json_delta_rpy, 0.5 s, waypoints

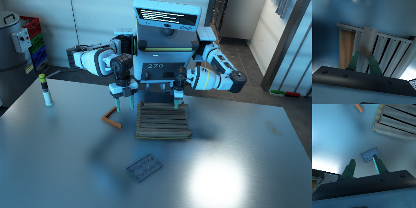R 562 -258 268, 12 5 -99, -35 94 1, 52. L 337 47 87, 1 0 -100, 99 -13 0, 30. Base. Camera 1363 -285 937, -76 16 -63, 15 99 7

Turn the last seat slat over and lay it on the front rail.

{"left": {"position": {"x": 0.1, "y": -0.1, "z": 0.1}, "rotation": {"roll": -0.1, "pitch": 0.1, "yaw": 0.0}, "grip": 0.14}, "base": {"forward": -54.2, "left": -14.3, "turn_left": 0.4}}
